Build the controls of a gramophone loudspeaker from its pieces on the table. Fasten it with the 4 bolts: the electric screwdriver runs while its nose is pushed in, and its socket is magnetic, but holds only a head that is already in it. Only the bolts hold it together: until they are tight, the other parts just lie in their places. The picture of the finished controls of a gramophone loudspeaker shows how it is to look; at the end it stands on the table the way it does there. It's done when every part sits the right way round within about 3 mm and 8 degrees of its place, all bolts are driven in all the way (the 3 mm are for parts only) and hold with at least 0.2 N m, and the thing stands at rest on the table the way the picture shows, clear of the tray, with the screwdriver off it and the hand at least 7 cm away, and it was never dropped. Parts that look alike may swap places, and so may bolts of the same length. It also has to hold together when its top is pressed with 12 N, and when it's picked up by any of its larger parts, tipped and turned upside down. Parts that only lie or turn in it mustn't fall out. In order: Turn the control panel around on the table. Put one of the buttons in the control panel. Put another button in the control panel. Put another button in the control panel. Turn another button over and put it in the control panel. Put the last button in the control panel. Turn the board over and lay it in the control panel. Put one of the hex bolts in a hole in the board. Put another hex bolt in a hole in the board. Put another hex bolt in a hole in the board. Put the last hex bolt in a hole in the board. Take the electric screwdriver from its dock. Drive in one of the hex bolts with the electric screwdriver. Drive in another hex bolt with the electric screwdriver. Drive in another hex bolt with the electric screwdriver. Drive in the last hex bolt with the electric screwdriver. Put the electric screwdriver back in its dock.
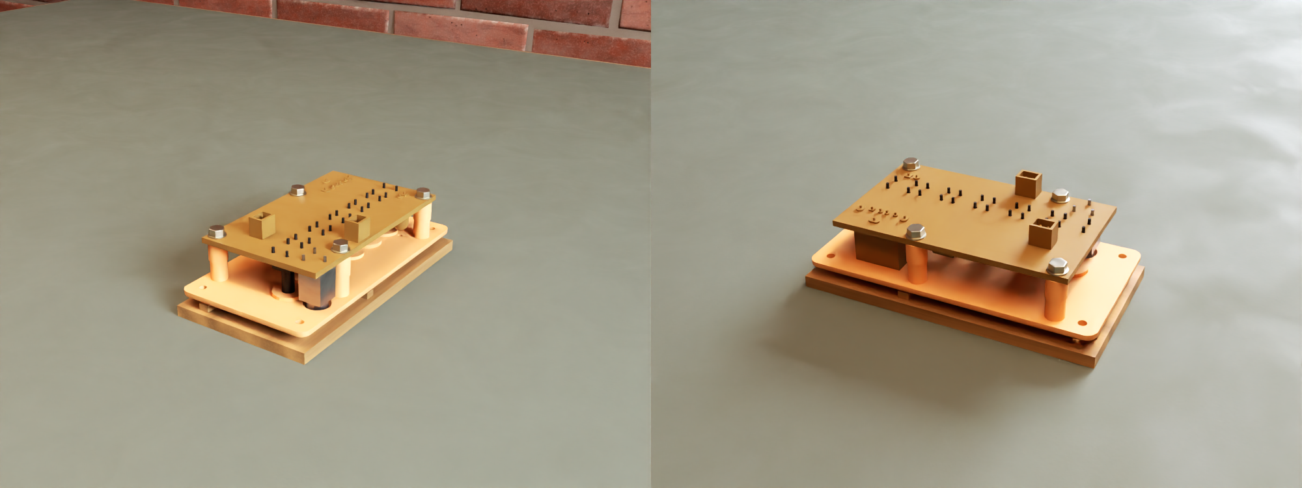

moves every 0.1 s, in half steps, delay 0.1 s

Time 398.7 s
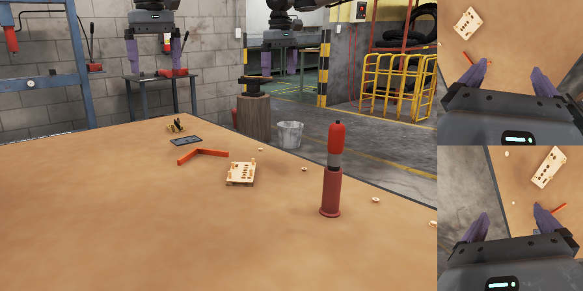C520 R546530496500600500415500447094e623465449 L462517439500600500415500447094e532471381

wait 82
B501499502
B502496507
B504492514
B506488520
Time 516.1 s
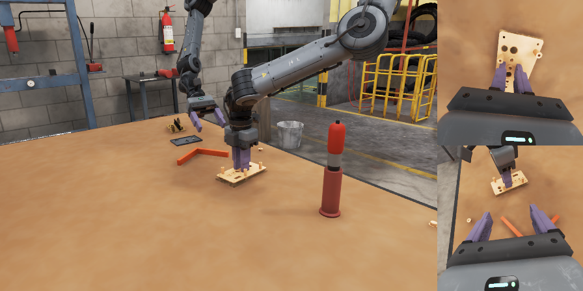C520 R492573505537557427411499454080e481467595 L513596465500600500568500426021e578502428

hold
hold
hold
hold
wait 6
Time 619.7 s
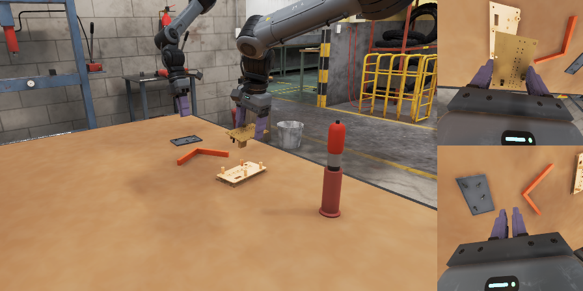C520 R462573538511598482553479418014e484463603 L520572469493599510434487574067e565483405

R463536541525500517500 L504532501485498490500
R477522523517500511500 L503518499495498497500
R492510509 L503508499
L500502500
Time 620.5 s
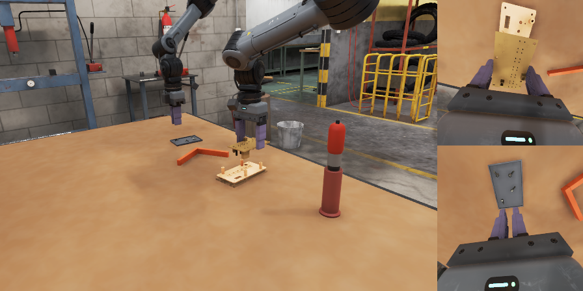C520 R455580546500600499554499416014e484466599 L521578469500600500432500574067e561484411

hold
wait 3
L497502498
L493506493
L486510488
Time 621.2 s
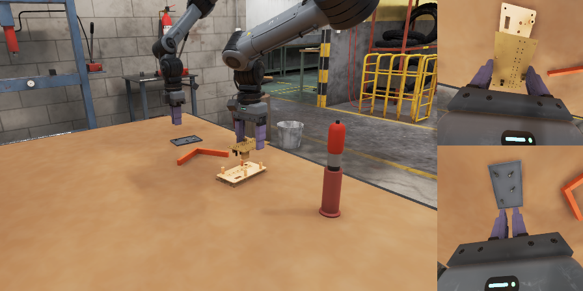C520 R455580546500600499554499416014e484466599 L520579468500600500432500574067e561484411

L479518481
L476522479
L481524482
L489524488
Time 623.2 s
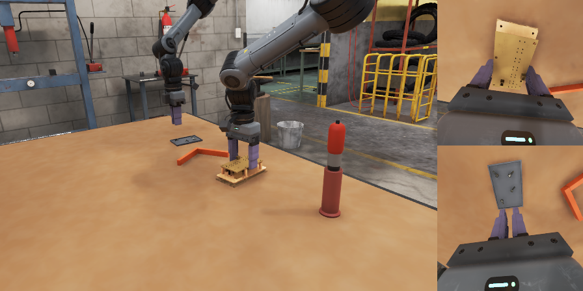C520 R455580546500600499554499416014e484466599 L515591463499600501432499573067e561486414

L506504499
L504504501
L502504504498502499500
L501504506
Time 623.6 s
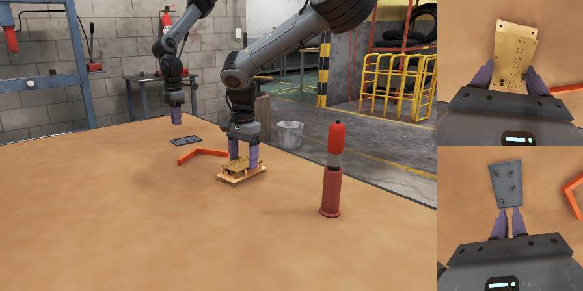C520 R455580546500600499554499416014e484466599 L515591463499600500432499573067e560486415

L499504504500502500500
L498504503
L494504501500502500500
L497504498
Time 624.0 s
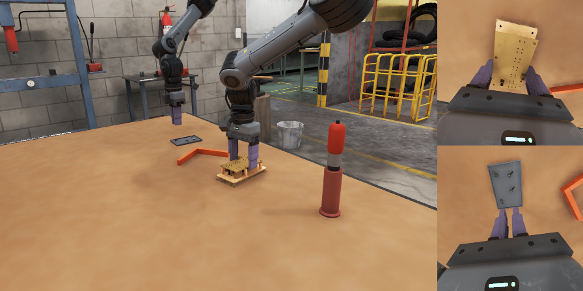C520 R455580546500600499554499416014e484466599 L515591463500600500433500574067e560486415

L498506496
L499506494
L503506495
L505506496500498500500
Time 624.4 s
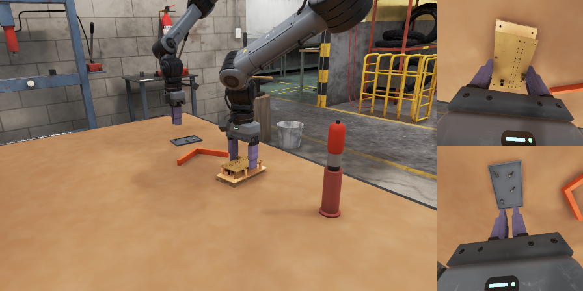C520 R455580546500600499554499416014e484466599 L515591463499600500433500574067e560486415

L507506500500498500500
L506506502500498500500
L504504505
L498500506500498500500
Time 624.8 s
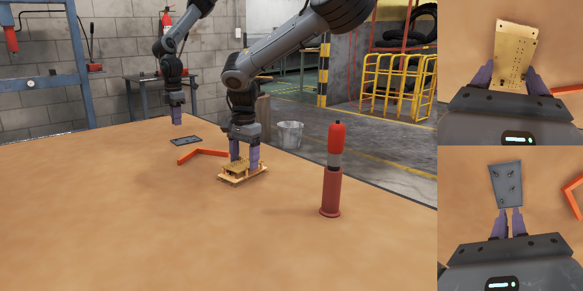C520 R455580546500600499554499416014e484466599 L516592464499600500432499573067e561486415

L496500502
L496500499
L495500497500502500500
hold
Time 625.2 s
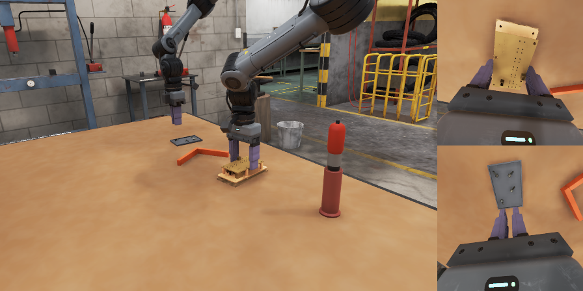C520 R455580546500600499554499416014e484466599 L515592464499600500432500573067e560486415

L498502496
hold
hold
hold
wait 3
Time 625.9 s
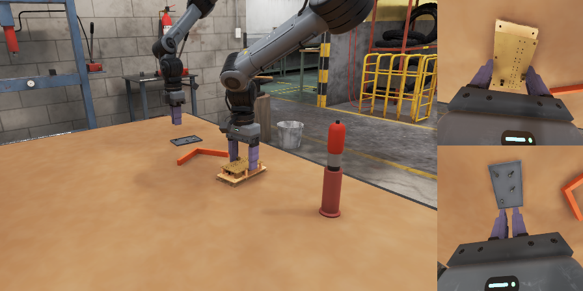C520 R455580546500600499554499416014e484466599 L515592464499600501432499574067e560486415

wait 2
L499500497
hold
L498500499500500500514
L500500500500500500513
hold
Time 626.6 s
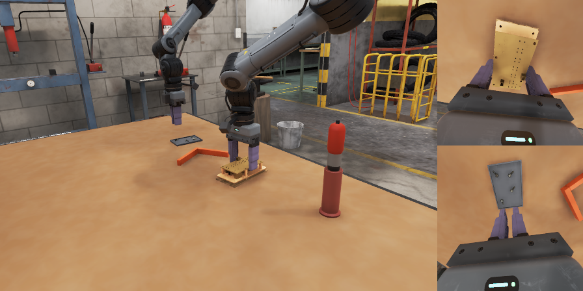C520 R455580546500600499554499416014e484466599 L515592463499600501432499573067e560486415

hold
hold
hold
hold
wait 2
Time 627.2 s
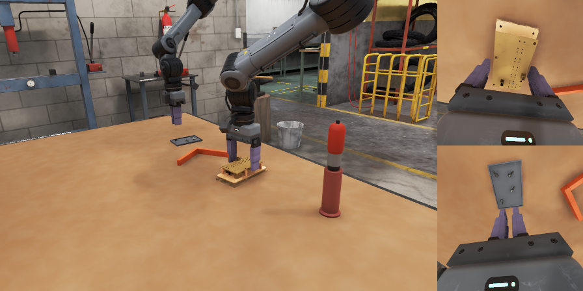C520 R455580546500600499554499416014e484466599 L515592464499600500432499573080e560486415

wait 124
R496502502 L500498500
R488510507502496501500 L500490500
R481520511502494501500 L500476500
R477534513500492500500 L501458498500502500500
R480540513499492502500 L504446493500506500482
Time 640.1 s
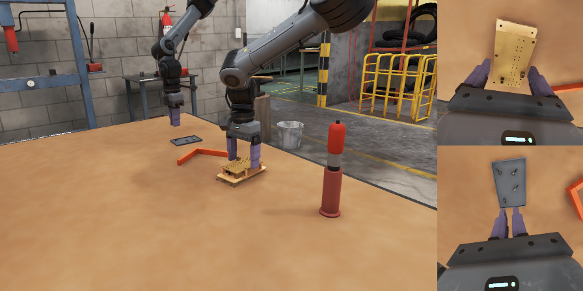C520 R452583548500600500557500418014e483468597 L515588464499600500432499574080e560485413

R490530508 L514436483500516500500
R498518503 L527432467498528499500
L539434452498542499500
R501502498 L549438444500552500500
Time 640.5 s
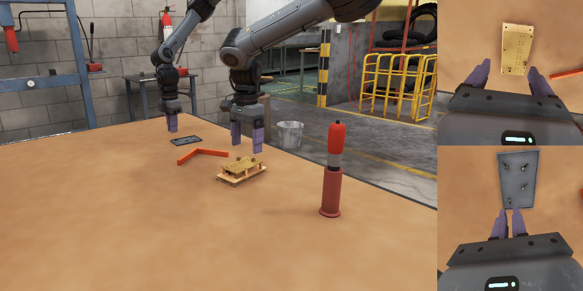C520 R450589549499600500559500419014e484470595 L519574458499600500445499584079e563478401

L551442441501556498500
L553444439499556497500e531440432
L554442437498556499500e528424429
L553442434500558500500
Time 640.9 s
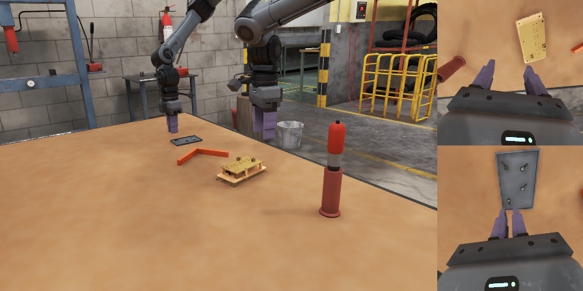C520 R450589549499600500559500419014e484470595 L531560445499600500485500599062e571464385

L553444434501558498500
L554446437499556497500
L554446437499556497500
L552446436501558498500
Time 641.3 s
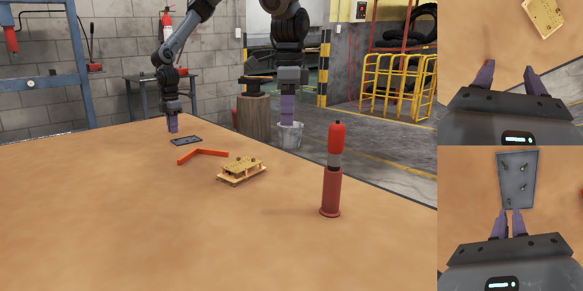C520 R450589549499600500559500419014e484470595 L543547430499600500529500596062e585452373

L553444434500558500500
L553444434500558500500e588440472
Re493496496 L553444439500556500500
L546448444498550499500
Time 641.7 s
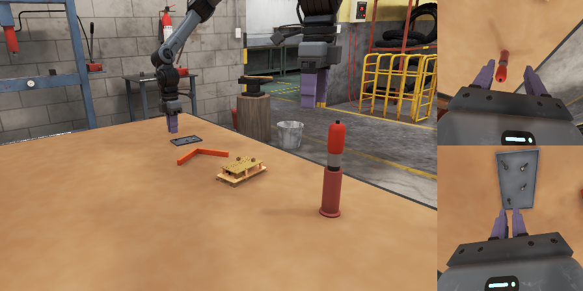C520 R450589549499600500559500419014e483470595 L555535416499600501568500574062e606439367

L535462458499540497500
L522478474501526498500
L511488488500512500500
hold
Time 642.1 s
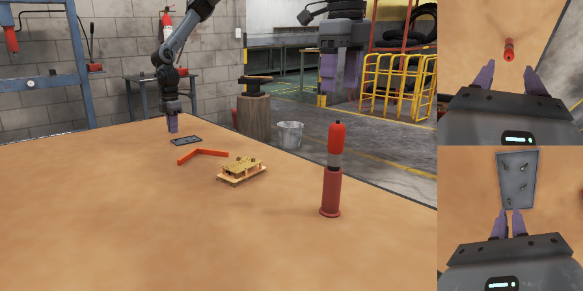C520 R450589549499600500559500419014e483470594 L562527408500600501585500553062e617434367

hold
hold
hold
hold
hold
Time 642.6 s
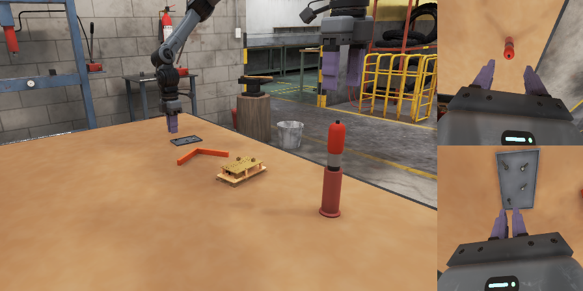C520 R450589549499600500559500419014e483470594 L562527408500600501585500553062e617434367

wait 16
R502502501
R505506503
R512512508
R520516513
R521520516
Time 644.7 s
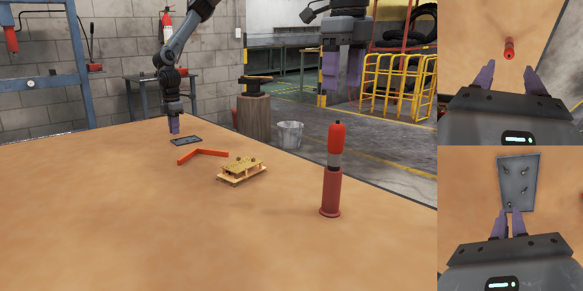C520 R452591551499600500559500419014e484470595 L562527408500600501585500553062e617434367

R519522515
R513522509
R508520506
R503516502
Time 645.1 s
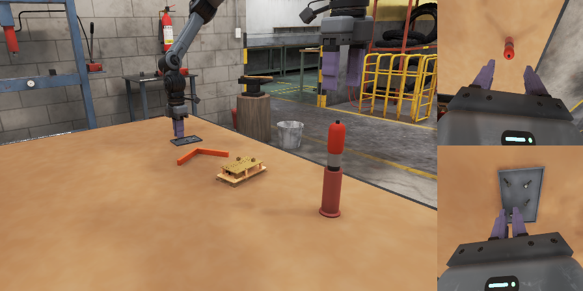C520 R456596553499600500559500419014e486472596 L562527408500600501585500553062e617434367

R500512500
R498508499
R500506500
R500504500
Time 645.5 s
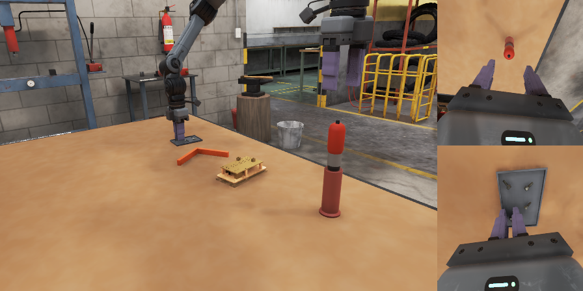C520 R456598553499600500559500419014e486473595 L562527408500600501585500553062e617434367

R500504500498500499486
hold
R500504500500500500500
hold
hold
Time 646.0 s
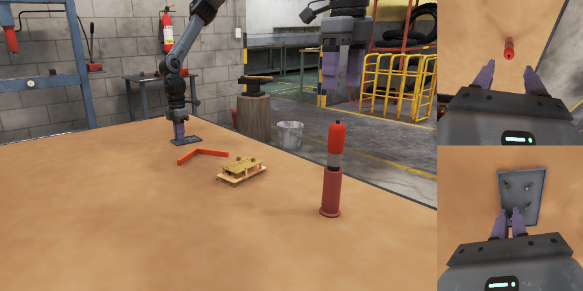C520 R455598554499600500559500419009e486473595 L562527408500600501585500553062e617434367

hold
hold
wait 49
R503500495
R503488495
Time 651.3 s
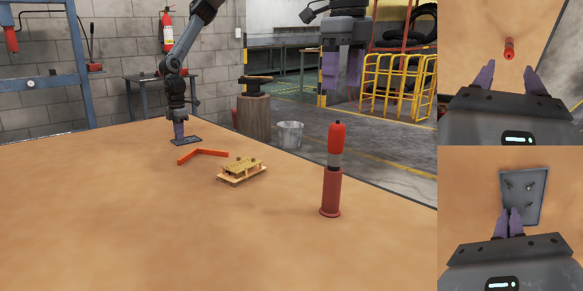C520 R455598554499600500559500419008e486473595 L562527408500600501585500553062e617434367

R502470497
R498450499500496500500
R503440492497492501500
R514446483493480503500
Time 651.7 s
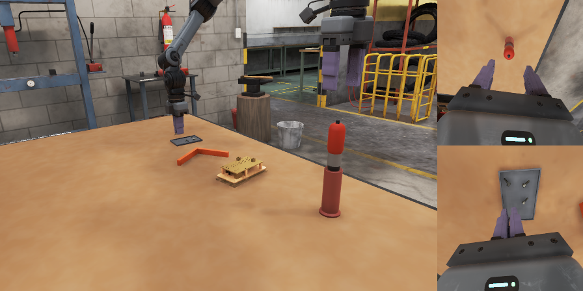C520 R456588552499600499561500421008e485468600 L562527408500600501585500553062e617434367

R524460475491468506500
R532472463489456509500
R538482453485448512500
R541486448485442516500
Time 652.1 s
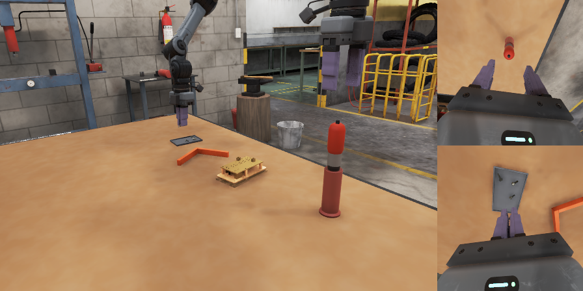C520 R462581544494599489583499445008e487463606 L562527408500600501585500553062e617434367

R545486446485438519500e504488515
R545486446486438522500
R541488446486440524500
R545490446490442527500
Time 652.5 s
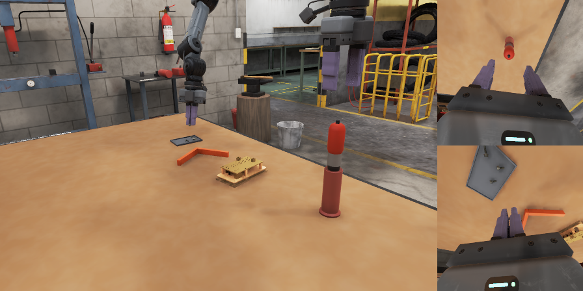C520 R472578532487596474599511489008e488462609 L562527408500600501585500553062e617434367

R545490446490442529500
R545490446491442532500
R543492447492444533500
R543494447494444534500
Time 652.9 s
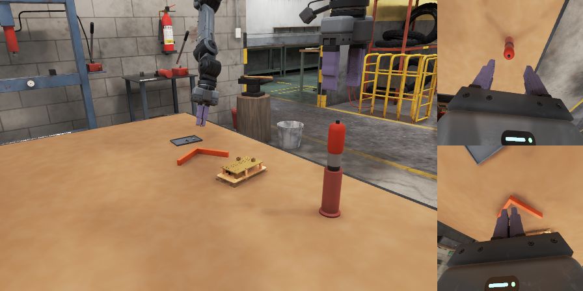C520 R482576520479589460589534530008e490465608 L562527408500600501585500553062e617434367

R543494447495446537500e504524483
R543494447495448540500
R543494447496448543500
R545496446497448544500
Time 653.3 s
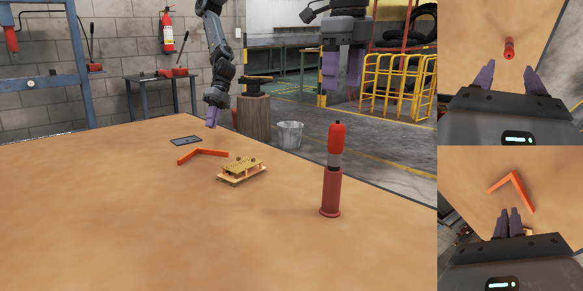C520 R492574508472581448557558559008e491472604 L562527408500600501585500553062e617434367

R545498446498450547500
R541500448500454548500
R543502449501456549500
R544502448502458552500e517550449
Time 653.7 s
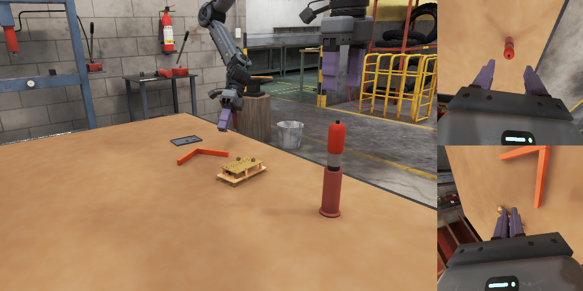C520 R502574497467570436509570571008e495482596 L562527408500600501585500553062e617434367

R545502446501460553500
R544502445502460554500
R546504449504462555500
R545506451506466557500
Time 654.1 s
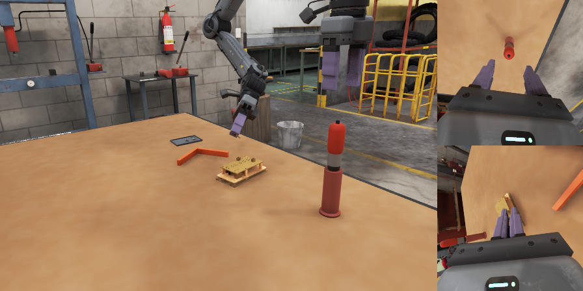C520 R512575485462556426459561568008e501493583 L562527408500600501585500553062e617434367

R546508449506470557500
R546508449507472558500
R543506449506472559500e545536432
R543508449506474559500
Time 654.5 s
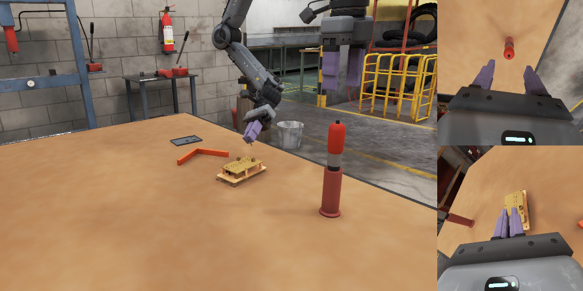C520 R522577474457541419423531556008e511502569 L562527408500600501585500553062e617434367

R538508453507480555500e565530457
R532506466506486542500
R521504483504492527500
R506500492501496513500
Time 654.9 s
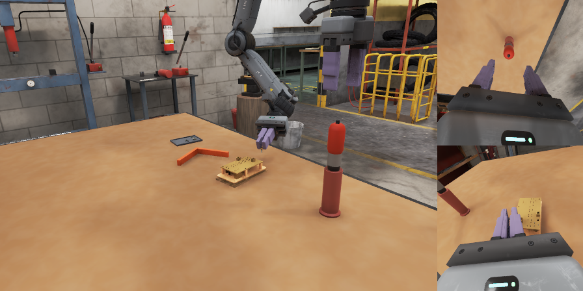C520 R529578466455530416412501547008e522507561 L562527408500600501585500553062e617434367

hold
hold
hold
hold
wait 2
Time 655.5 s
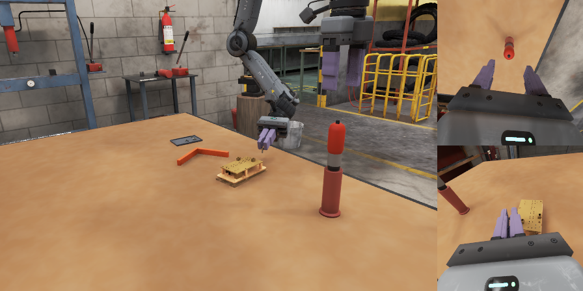C520 R529578466455529415412500547008e522507561 L562527408500600501585500553062e617434367

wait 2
R498502496
R489504491
R478504478
R466504468
R461506462502498501500
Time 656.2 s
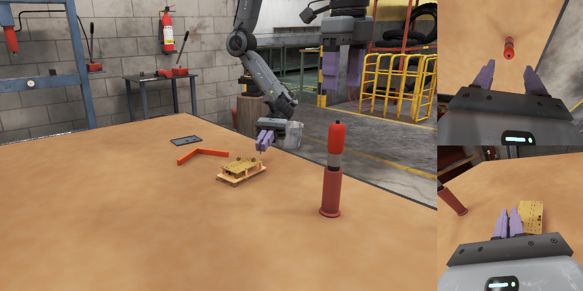C520 R526579462455529415412500547008e521507558 L562527408500600501585500553062e617434367

R457508460
R463510466
R472512477
R483514486
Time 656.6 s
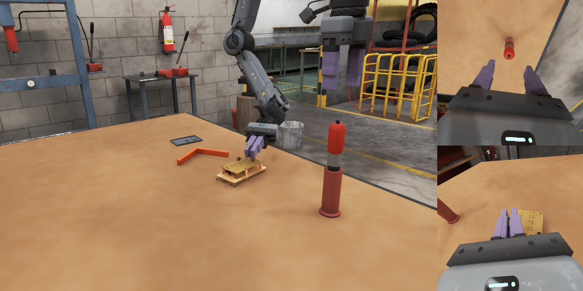C520 R517581454456529415411499546008e519506554 L562527408500600501585500553062e617434367

R493516493
R499516497
R500512500
R500508500
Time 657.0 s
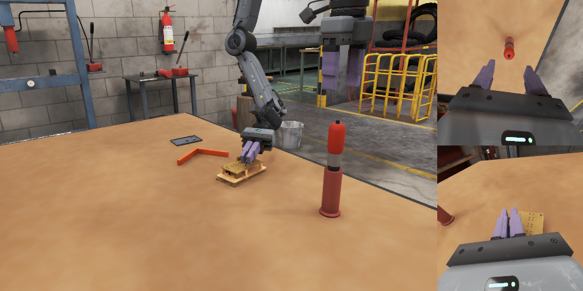C520 R516584453456529415411499546008e522507551 L562527408500600501585500553062e617434367

R500506500
R500506500
R500508500
hold
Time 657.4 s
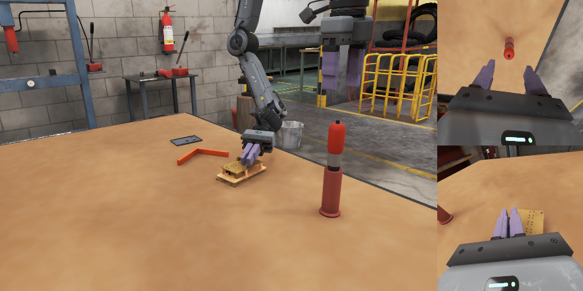C520 R516585453456529415411499546008e523507551 L562527408500600501585500553062e617434367

hold
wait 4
R501500498500500500514
R501500498500500500506
hold
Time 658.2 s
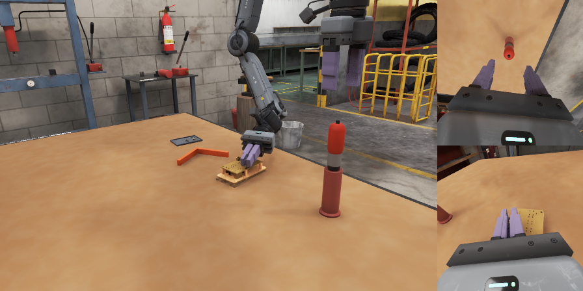C520 R516586453456529415411499546009e523507551 L562527408500600501585500553062e617434367

hold
hold
hold
hold
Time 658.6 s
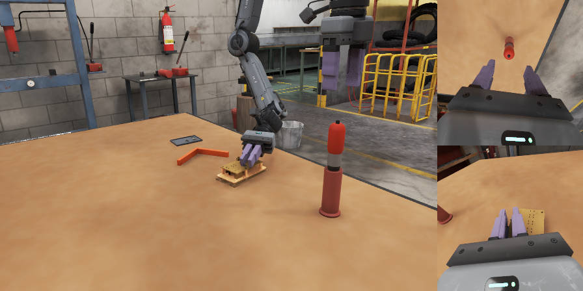C520 R516586453456529415411499546014e523507551 L562527408500600501585500553062e617434367

hold
hold
hold
hold
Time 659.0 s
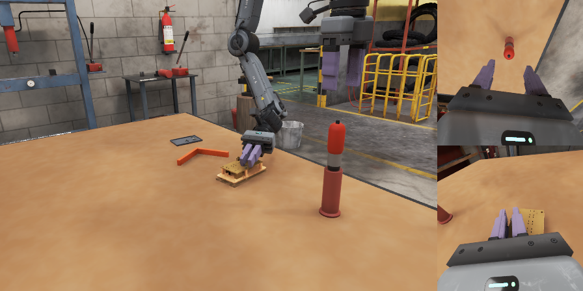C520 R516586453456529415411499546014e523507551 L562527408500600501585500553062e617434367

hold
hold
hold
hold
